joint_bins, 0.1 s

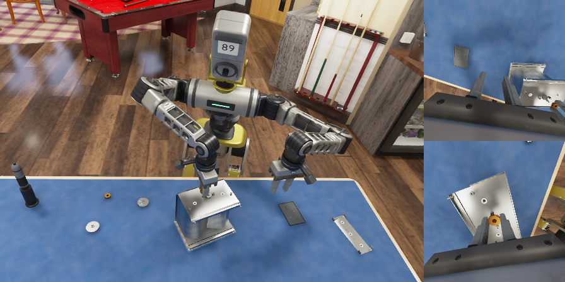R joints 117 8 -115 79 -57 76 -60, 464 5 983, -3 3 -100, -86 -51 0, 25. L joints 92 55 -70 101 -83 109 -105, 432 263 1027, 0 -3 -100, 45 -89 3, 37. Torso joints 363. Base. Camera 1137 60 1759, -77 -6 -63, -16 98 11

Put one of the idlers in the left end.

125 127 125 129 126 124 129 0 126 130 125 130 125 124 129 85 135 128 128 128
